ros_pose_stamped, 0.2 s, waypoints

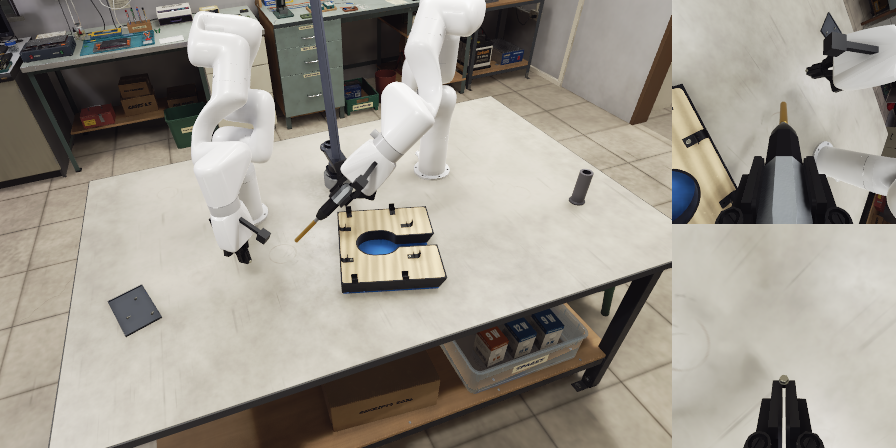R 360 -382 109, 8 9 -99, 71 -71 0, 2. L 399 -113 254, -13 -69 -71, -52 -57 64, 29. Camera 1276 -384 923, -74 21 -64, 32 95 -6
right_pose: {position: {x: 0.3600, y: -0.3816, z: 0.1086}, orientation: {x: -0.923, y: -0.381, z: -0.053, w: 0.024}}
right_gripper: {position: 0.0020}
left_pose: {position: {x: 0.3992, y: -0.1130, z: 0.2543}, orientation: {x: 0.884, y: -0.274, z: 0.041, w: 0.376}}
left_gripper: {position: 0.0286}

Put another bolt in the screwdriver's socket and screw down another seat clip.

right_pose: {position: {x: 0.3619, y: -0.3418, z: 0.1064}, orientation: {x: -0.856, y: -0.503, z: -0.101, w: 0.065}}
right_gripper: {position: 0.0014}
left_pose: {position: {x: 0.3970, y: -0.1196, z: 0.2492}, orientation: {x: 0.882, y: -0.275, z: 0.041, w: 0.381}}
left_gripper: {position: 0.0009}
